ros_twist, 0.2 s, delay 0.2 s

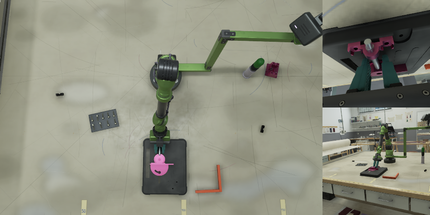R 392 -33 48, 61 -1 -80, 1 100 -1, 25. Camera 417 -34 1364, -18 1 -98, 0 100 1

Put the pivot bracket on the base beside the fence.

twist: {linear: {x: -0.037, y: 0.069, z: 0.109}, angular: {x: -0.16, y: 0.14, z: 0.29}}
gripper: {position: 0.051}
